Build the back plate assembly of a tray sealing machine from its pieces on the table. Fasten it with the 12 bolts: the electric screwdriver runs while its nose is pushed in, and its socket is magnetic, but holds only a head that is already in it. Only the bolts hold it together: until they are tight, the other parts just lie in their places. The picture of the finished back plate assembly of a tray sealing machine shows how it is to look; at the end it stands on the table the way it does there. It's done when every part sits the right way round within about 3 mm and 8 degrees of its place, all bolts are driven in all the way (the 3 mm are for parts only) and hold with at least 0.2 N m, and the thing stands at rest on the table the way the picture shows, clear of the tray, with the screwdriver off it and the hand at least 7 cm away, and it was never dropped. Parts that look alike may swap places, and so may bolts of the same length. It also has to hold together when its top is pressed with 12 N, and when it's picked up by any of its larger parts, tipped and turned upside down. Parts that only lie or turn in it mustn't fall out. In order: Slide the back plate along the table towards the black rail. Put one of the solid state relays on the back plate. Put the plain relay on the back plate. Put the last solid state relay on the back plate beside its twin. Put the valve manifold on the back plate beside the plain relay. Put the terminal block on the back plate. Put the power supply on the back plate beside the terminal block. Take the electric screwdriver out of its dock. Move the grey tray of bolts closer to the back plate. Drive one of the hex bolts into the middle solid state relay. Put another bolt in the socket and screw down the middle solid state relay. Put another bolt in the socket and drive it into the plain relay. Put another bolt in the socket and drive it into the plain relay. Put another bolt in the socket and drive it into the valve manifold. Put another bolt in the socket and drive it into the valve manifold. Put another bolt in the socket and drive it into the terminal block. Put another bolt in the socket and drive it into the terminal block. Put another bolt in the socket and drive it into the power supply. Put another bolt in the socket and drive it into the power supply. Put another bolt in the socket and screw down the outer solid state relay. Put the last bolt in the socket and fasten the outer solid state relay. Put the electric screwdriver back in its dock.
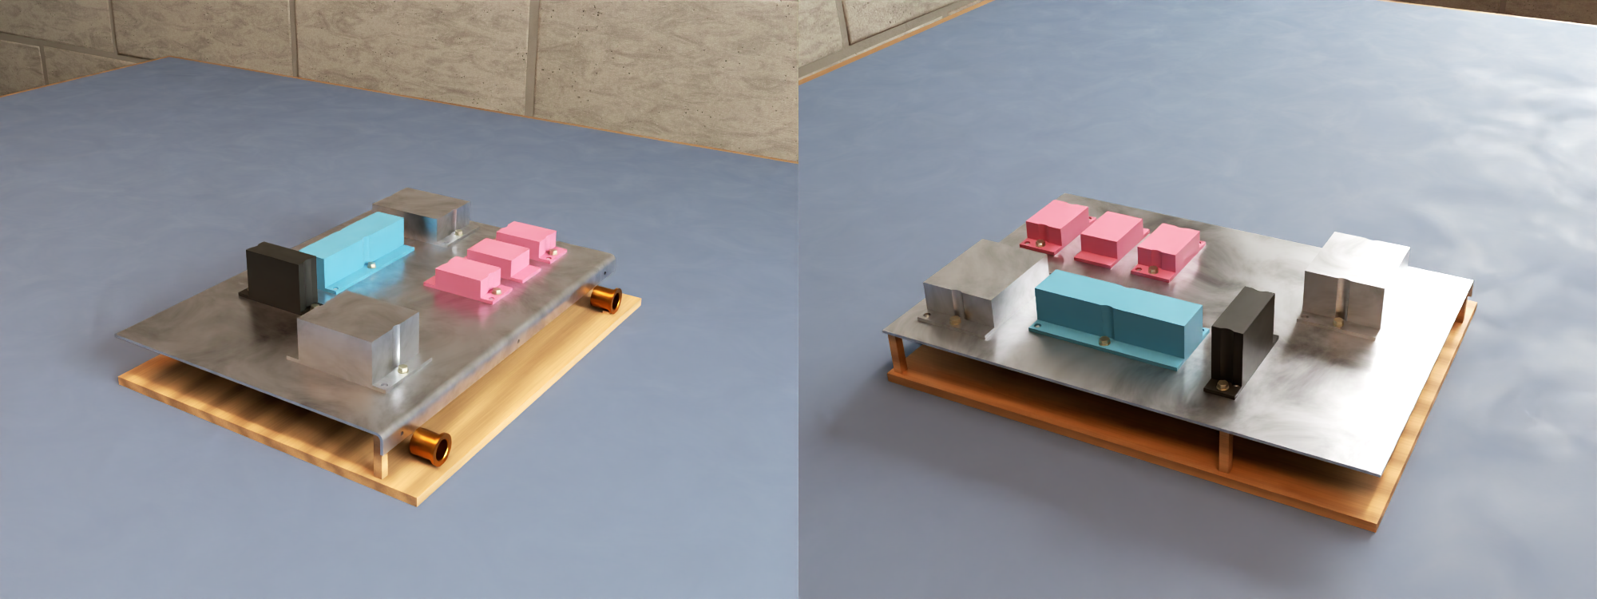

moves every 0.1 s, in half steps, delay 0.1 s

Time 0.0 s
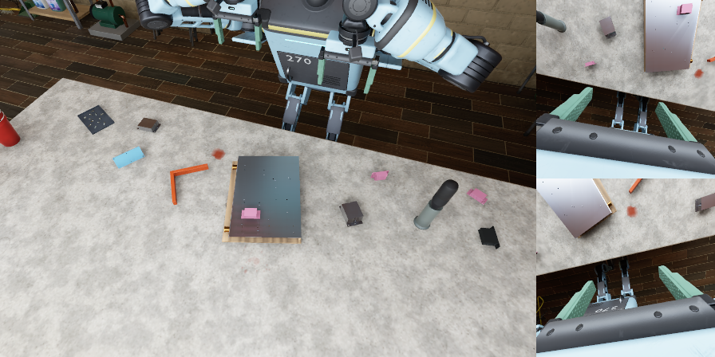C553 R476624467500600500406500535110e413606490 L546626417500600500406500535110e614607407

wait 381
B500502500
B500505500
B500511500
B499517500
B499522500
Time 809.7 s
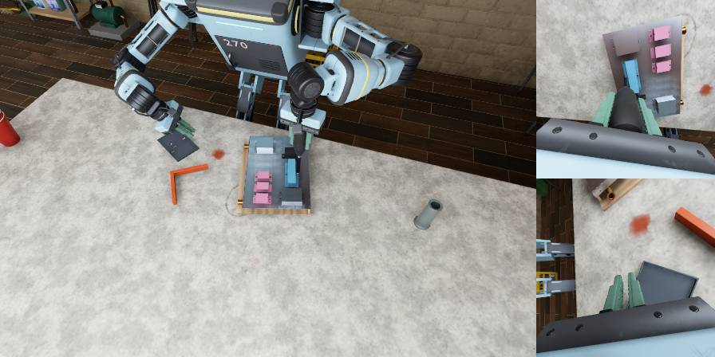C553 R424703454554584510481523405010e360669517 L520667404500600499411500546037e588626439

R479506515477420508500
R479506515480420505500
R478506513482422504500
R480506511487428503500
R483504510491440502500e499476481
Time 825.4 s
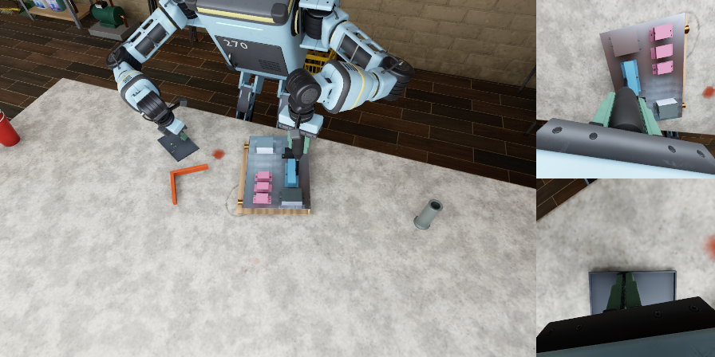C553 R413712458518596522579500439004e361663509 L518672404500600499411500546037e585637438

R498504493472500521500
R498504493476500519500
R499504496484500512500 L498510499
hold
R500502500499500502495 L499508502
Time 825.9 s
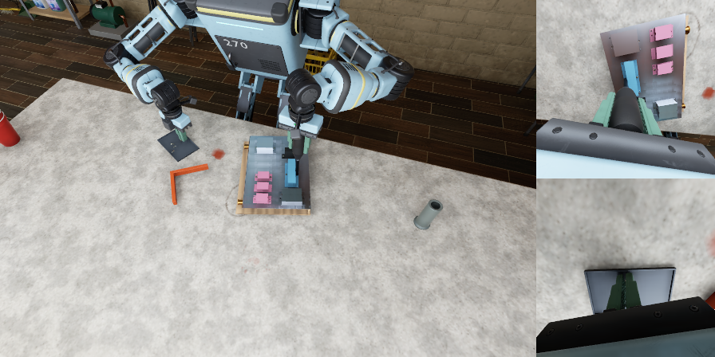C553 R413712457502600501579500439004e359661511 L518672404500600499411500545037e585637438

R500502500500498500500
R500502500
hold
hold
hold
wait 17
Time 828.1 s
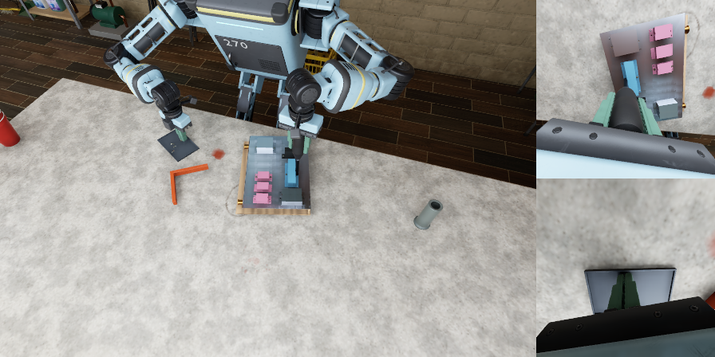C553 R413712457501600501580499440002e359661512 L518672404500600498411501546037e585637438

hold
hold
hold
hold
hold
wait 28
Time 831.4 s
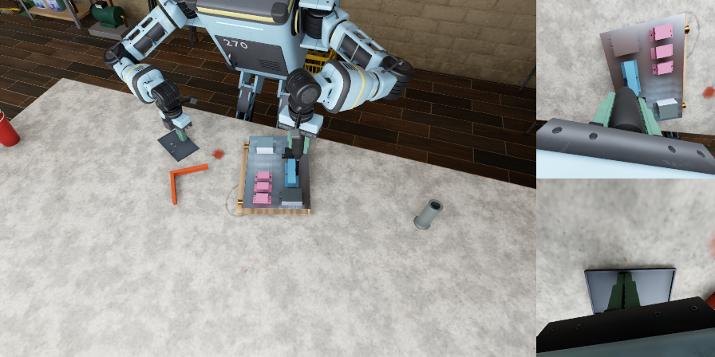C553 R413712457501600501580499440002e359661512 L518672404500600498411501546037e585637438

hold
hold
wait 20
R500498500500502500500
R500492500 L500504500
R501478498499510496500 L500500500
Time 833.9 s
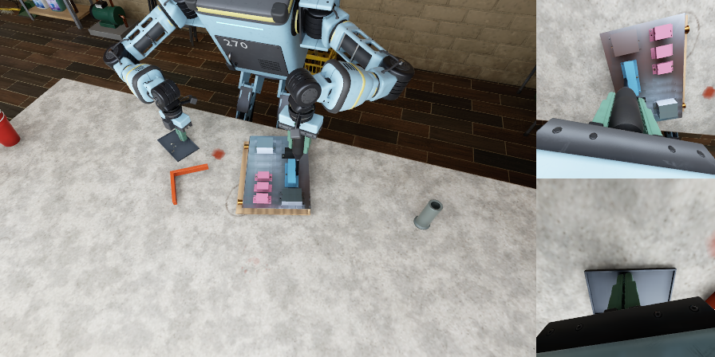C553 R413712457501600501580500439002e359661512 L518672404500600499411501546037e585637438

R502466499498522493500 L500498500
R507456498497538489500 L500492500
R509448496498552485500 L502484501e501486498
R509442496499564479500 L504470501e502472499
R510438494498572475500 L504462501
